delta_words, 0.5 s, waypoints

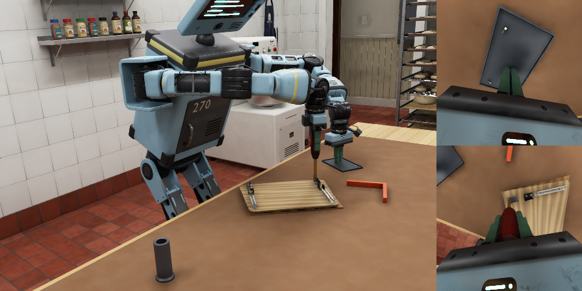R 318 440 1399, 1 100 0, 5 0 -100, 30. L 461 577 1614, 0 100 0, -88 0 -47, 2. Base. Camera 1352, -2 29 96, 100 6 0

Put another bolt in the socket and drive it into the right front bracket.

R right 1 down 3 close 30 L down 2 tipaway 0 close 2 B500500500
